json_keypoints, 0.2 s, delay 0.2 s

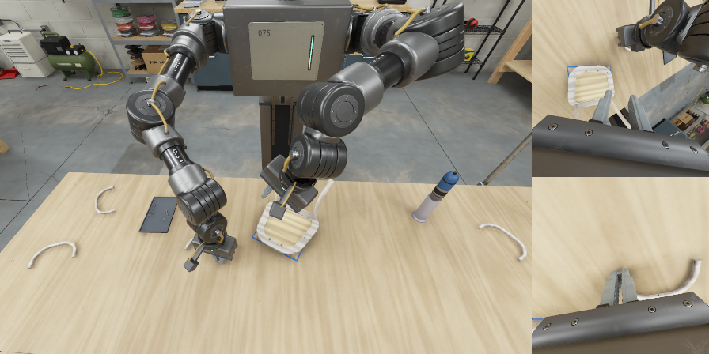R 610 -180 12, 0 0 -100, -24 -97 0, 7. L 563 -27 254, -24 -36 -90, -55 -72 44, 30. Base. Camera 910 -15 713, -67 -5 -74, -5 100 -2
{"right": {"points": [609.4, -179.8, 132.1, 612.9, -167.0, 12.0, 606.2, -193.5, 12.1]}, "left": {"points": [592.4, 16.9, 362.0, 549.9, -44.4, 264.7, 577.0, -8.9, 243.2]}, "base": [0.0, 0.0, 0.000]}

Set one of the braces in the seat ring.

{"right": {"points": [605.3, -178.5, 148.9, 609.6, -166.9, 29.1, 605.1, -186.4, 28.7]}}
